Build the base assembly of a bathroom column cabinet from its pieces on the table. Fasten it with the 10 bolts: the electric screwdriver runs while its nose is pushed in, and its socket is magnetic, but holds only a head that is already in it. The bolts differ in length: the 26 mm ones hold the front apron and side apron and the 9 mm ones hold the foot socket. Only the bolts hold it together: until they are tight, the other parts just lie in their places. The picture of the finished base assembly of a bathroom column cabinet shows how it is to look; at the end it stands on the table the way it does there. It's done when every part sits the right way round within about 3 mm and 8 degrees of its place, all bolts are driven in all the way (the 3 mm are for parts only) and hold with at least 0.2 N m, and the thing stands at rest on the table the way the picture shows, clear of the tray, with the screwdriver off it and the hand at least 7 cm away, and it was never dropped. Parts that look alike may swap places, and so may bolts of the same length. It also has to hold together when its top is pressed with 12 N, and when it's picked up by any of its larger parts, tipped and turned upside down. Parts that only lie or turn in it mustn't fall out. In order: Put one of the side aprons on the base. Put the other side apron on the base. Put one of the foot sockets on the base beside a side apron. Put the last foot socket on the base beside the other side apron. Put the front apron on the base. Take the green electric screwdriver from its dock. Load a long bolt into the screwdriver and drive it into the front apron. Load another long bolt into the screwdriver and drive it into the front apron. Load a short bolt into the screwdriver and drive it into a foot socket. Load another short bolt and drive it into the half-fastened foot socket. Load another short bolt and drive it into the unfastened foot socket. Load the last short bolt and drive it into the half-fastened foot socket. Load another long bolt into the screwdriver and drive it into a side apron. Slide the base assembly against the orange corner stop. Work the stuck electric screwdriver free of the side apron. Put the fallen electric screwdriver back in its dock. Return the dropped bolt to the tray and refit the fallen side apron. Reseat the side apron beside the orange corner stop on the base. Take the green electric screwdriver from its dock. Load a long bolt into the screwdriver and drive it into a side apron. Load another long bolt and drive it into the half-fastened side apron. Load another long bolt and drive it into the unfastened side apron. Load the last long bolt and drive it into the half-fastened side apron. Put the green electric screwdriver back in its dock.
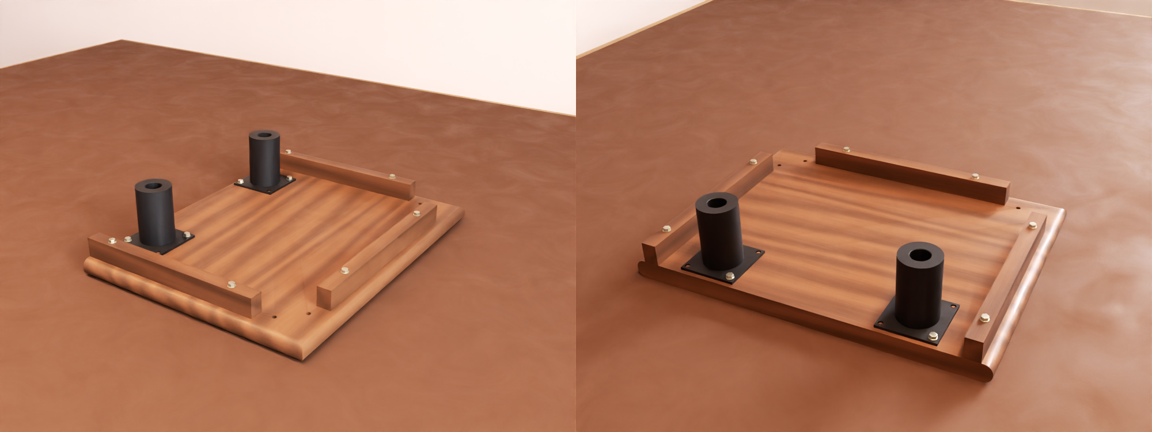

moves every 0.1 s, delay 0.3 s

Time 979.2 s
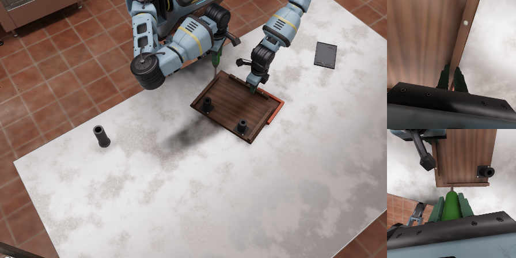C561 R527756471507600499458502409033e466716423 L569795461500600499558501581012e607699515

hold
hold
hold
hold
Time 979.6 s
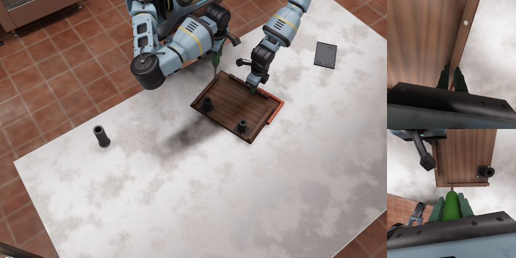C561 R527756471507600499458503409033e466716423 L569795461500600499558501581012e607699515

hold
hold
hold
hold
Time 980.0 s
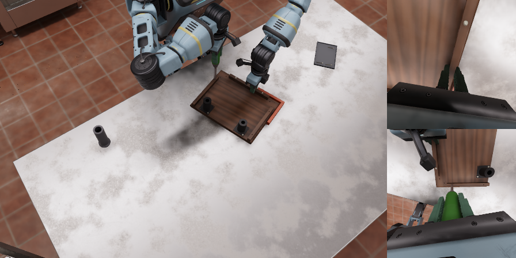C561 R527756471507600499458503409033e466716423 L569795461500600499558501581012e607699515

hold
hold
R503500498 L506500501500499499514
R502500498
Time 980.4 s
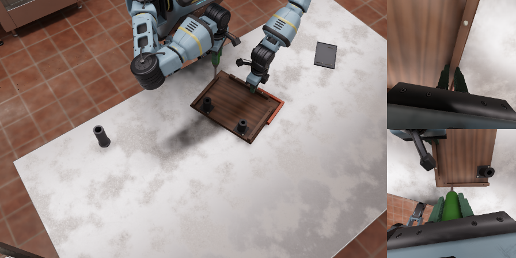C561 R527756471507600499458502409033e466716423 L569795461500600499558501581012e607699515

L503498500500499500500
L501493499
L500486499500499501500
L497477500500499502500
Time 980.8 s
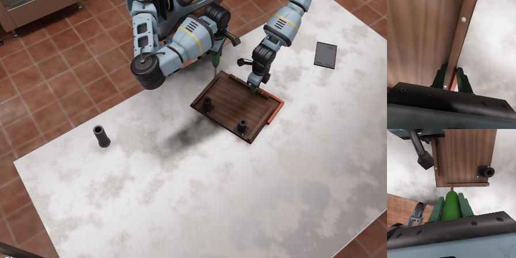C561 R527756471507600499458502409033e465717423 L571795462501600499558500582026e608698515

L489474502500498507489
L476482507499495517500e517499514
L466491511498493525487
L461496512497492528500
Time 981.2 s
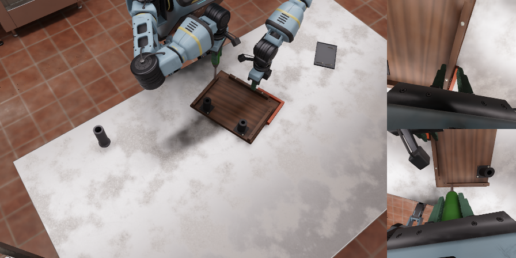C561 R527756471507600499458502409033e465717423 L568785462496600498556504583021e610695518

L460498512497492529494
L461499511498492528500
L465501509498493525500
L473503507498495519500e511527509
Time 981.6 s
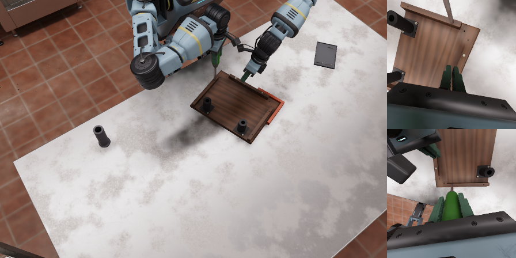C561 R527756471507600499458502409033e465716423 L552783467458590492540527588000e620703526

L481506506499496513500
L487510503500498507500
L491513501
L493514500500500501500
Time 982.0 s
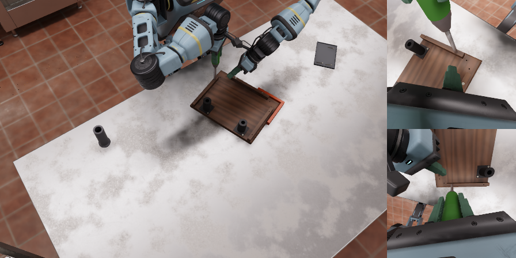C561 R527756471507600499458502409033e465716423 L539784470435574485523538590000e625715530

L495513499
L496512498
L498508498
L500504499
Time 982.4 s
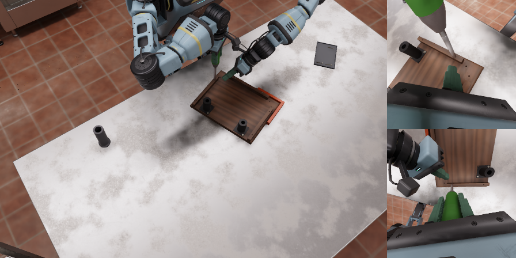C561 R527756471507600499458502409033e465716423 L536789471433572484521539590000e624719528

hold
hold
hold
hold
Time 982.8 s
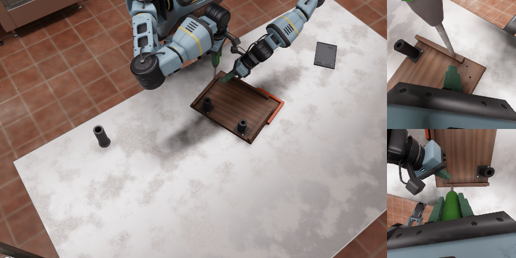C561 R527756471507600499458502409033e465716423 L535792470433572484521539590000e623721527

hold
hold
hold
hold
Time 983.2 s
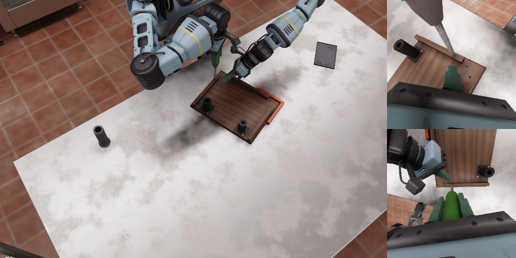C561 R527756471507600499458502409033e465716423 L535792470433572484521539590000e623721527

hold
hold
hold
hold
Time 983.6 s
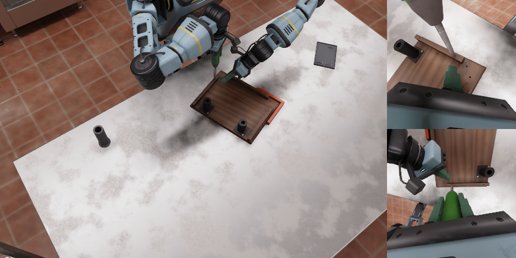C561 R527756471507600499458502409033e465716423 L535792470433572484521539590000e623721527

hold
hold
R503500499
hold
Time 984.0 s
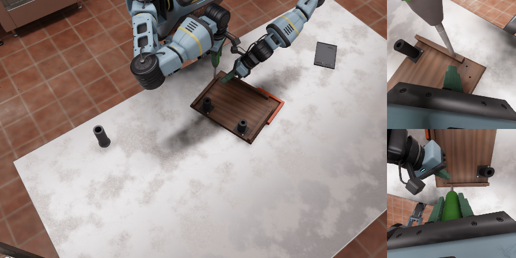C561 R527756471507600499458502409033e465716423 L535792470433572484521539590000e623721527

hold
hold
hold
hold
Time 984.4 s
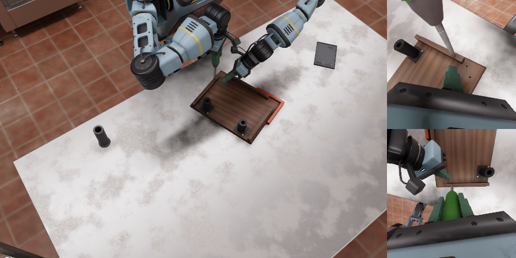C561 R527756471507600499458502409033e465716423 L535792470433572484521539590000e623721527

hold
hold
hold
hold
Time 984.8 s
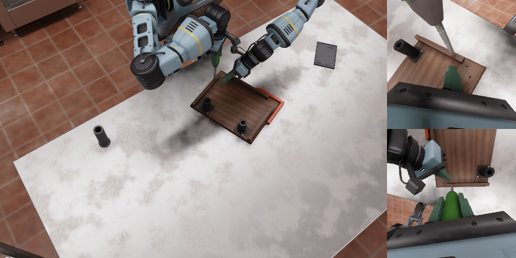C561 R527756471507600499458502409033e465716423 L535792470433572484521539590000e623721527

hold
hold
hold
hold
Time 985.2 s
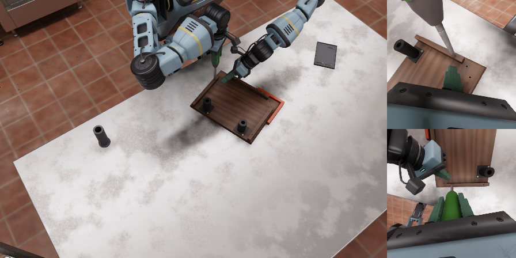C561 R527756471507600499458502409033e465716423 L535792470433572484521539590000e623721527

hold
hold
hold
hold
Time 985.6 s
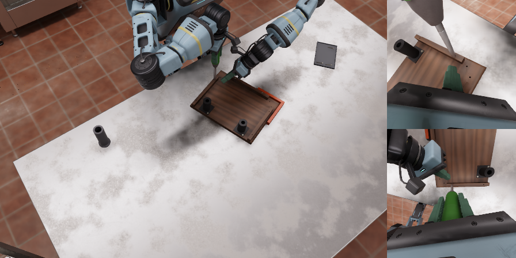C561 R527756471507600499458502409033e465716423 L535792470433572484521539590000e623721527

hold
hold
hold
hold
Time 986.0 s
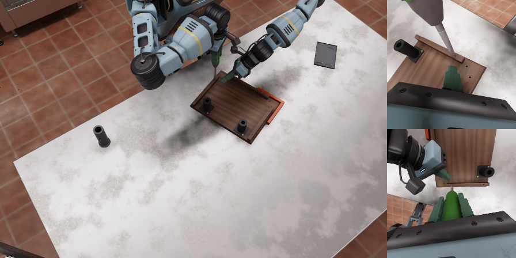C561 R527756471507600499458502409033e465716423 L535792470433572484521539590000e623721527

hold
hold
hold
hold
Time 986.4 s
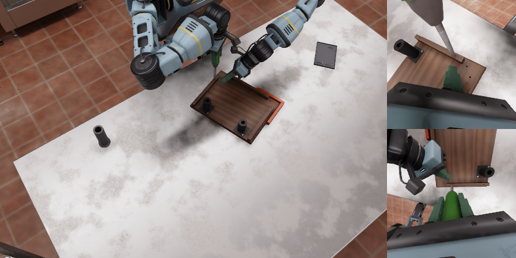C561 R527756471507600499458502409033e465716423 L535792470433572484521539590000e623721527

hold
hold
hold
hold
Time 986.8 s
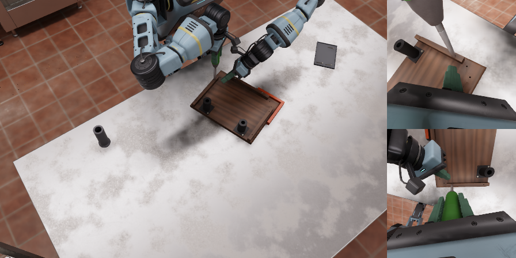C561 R527756471507600499458502409033e465716423 L535792470433572484521539590000e623721527

hold
hold
hold
hold
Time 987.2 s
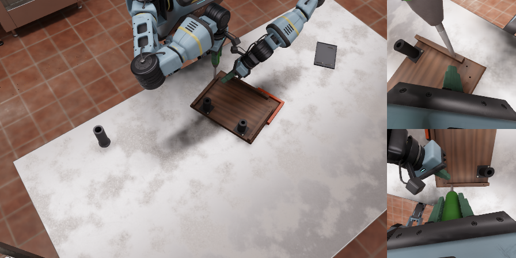C561 R527756471507600499458502409033e465716423 L535792470433572484521539590000e623721527

hold
hold
hold
hold
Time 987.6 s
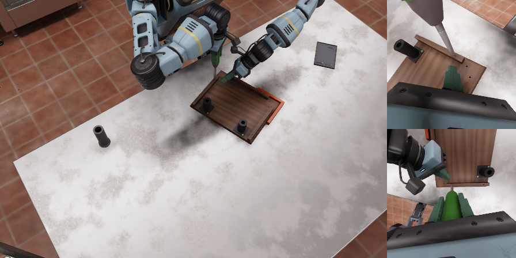C561 R527756471507600499458502409033e466716423 L535792470433572484521539590000e623721527

hold
hold
hold
hold
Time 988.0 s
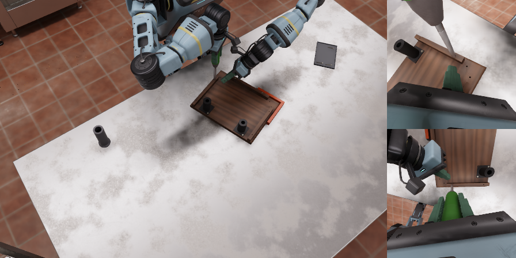C561 R527756471507600499458502409033e465716423 L535792470433572484521539590000e623721527

hold
hold
hold
hold
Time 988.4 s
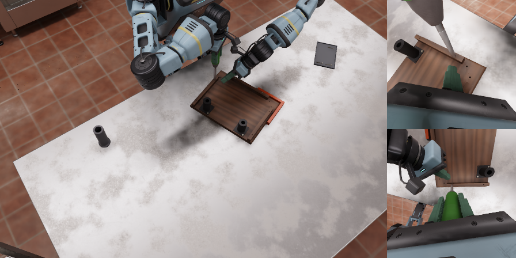C561 R527756471507600499458502409033e465716423 L535792470433572484521539590000e623721527

hold
hold
hold
hold
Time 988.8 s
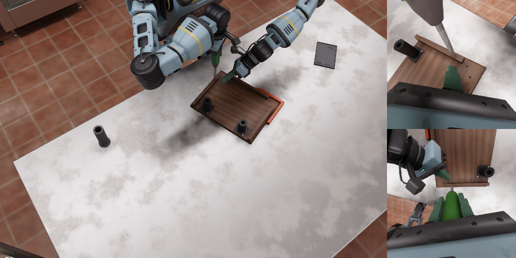C561 R527756471507600499458502409033e465716423 L535792470433572484521539590000e623721527

hold
hold
hold
hold
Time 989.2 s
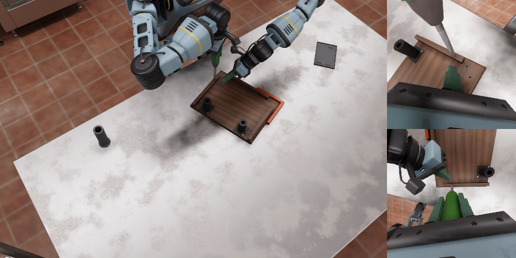C561 R527756471507600499458502409033e465716423 L535792470433572484521539590000e623721527

hold
hold
hold
hold
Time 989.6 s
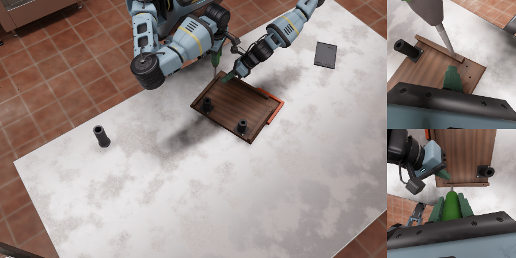C561 R527756471507600499458502409033e465716423 L535792470433572484521539590000e623721527

hold
hold
hold
hold
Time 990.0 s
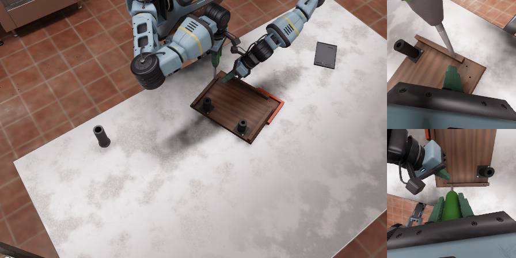C561 R527756471507600499458502409033e465716423 L535792470433572484521539590000e623721527

hold
L501502500
L502503500500499500500
L503503500
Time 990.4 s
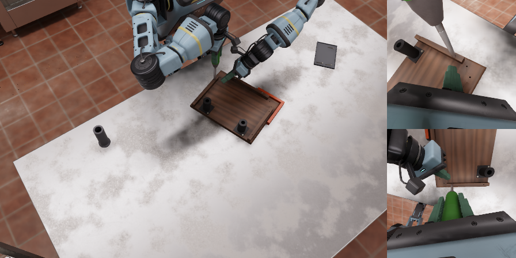C561 R527756471507600499458502409033e465716423 L535792470433572484521539590000e623721527

L502503500
hold
hold
hold
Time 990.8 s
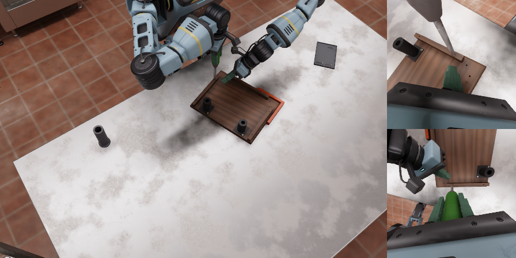C561 R527756471507600499458502409033e466716423 L536793470433572484520539590000e624721527

hold
hold
hold
L501501499
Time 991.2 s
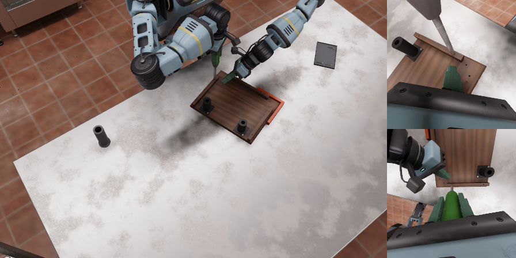C561 R527756471507600499458502409033e465716423 L536793470433572484520539590000e624721527

L501502499
L500503500
L500504500
L501505500
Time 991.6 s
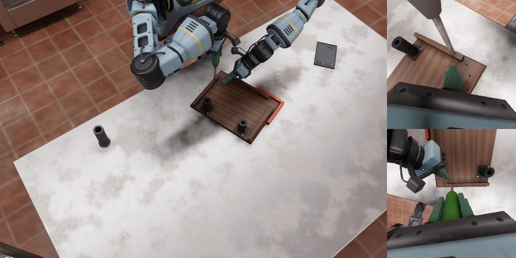C561 R527756471507600499458502409033e466716423 L536793470433572484520539590000e624722527

L501505500
L501506500
L501506500
R501499499501500499500 L501500499500500500500
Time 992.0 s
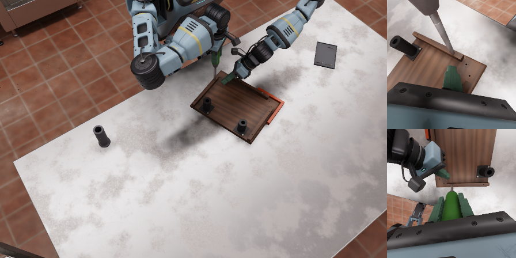C561 R527756471507600499458502409033e465716423 L536794471433572484520539590000e624723527

L501500500
hold
hold
hold
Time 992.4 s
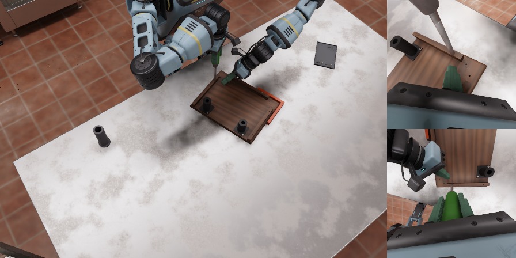C561 R527756471507600499458502409033e465716423 L536794471432572483520540590000e624723528

hold
hold
L501502500
hold
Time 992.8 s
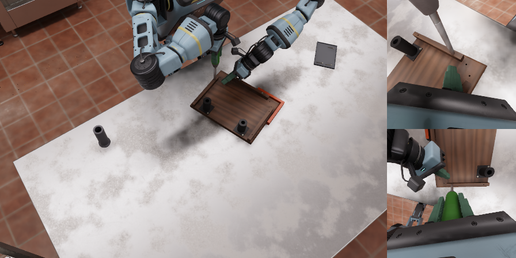C561 R527756471507600499458502409033e465716423 L536794471432572483520540590000e624723528

hold
hold
hold
hold
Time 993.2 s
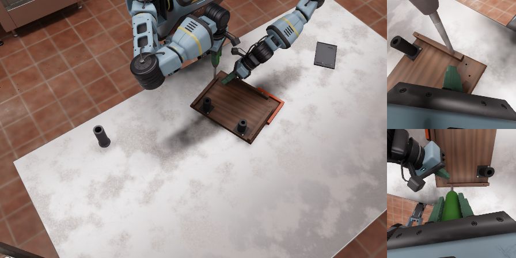C561 R527756471507600499458502409033e465716423 L536794471432572483520540590000e624723528

hold
hold
hold
hold
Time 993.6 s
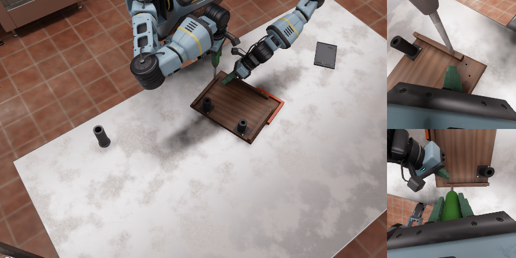C561 R527756471507600499458502409033e465716423 L536794471432572483520540590000e624723528

hold
hold
R501500499500500500519
hold
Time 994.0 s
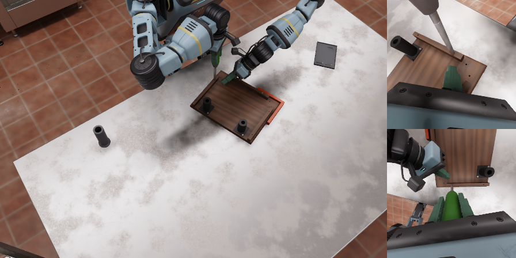C561 R527756471507600499458502409033e465716423 L536794471432572483520540590000e624723528

hold
hold
hold
R499500501500504500500
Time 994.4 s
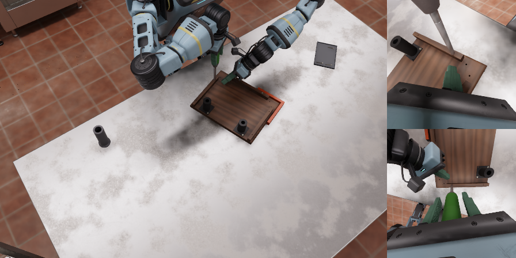C561 R527756471507600499458502409052e465716423 L536794471432572483520540590000e624723528

R498500501501511500500
R497500502502521501500
R496499503503529501500
R497499503503534500500
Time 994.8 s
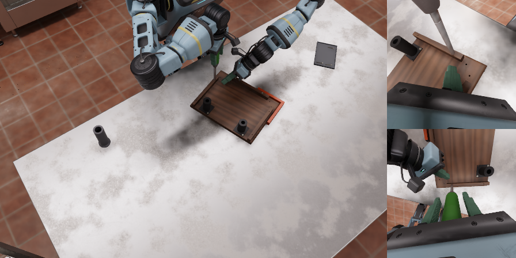C561 R527756471507600499451503413052e465716423 L536794471432572483520540590000e624723528

R498499501502536500500e499494500
R499500500502536500500
R499500500503536500500
R499500500503536500500
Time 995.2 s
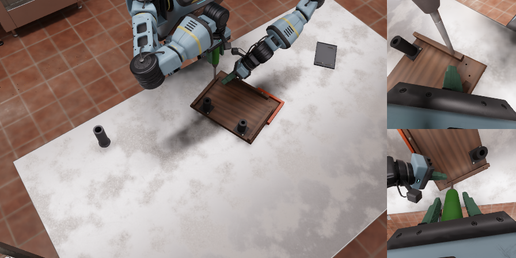C561 R525756472506600499415504447052e465715423 L536794471432572483520540590000e624723528

R500500499503536500500e497494500
R500500500503534500500
R499499500503530500500
R499499500502522500500
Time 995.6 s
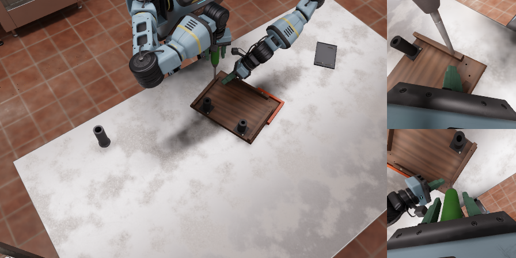C561 R525756472505600500400505500052e464713423 L536794471432572483520540590000e624723528

R500500500501514500500
R500501501500507500500
hold
hold
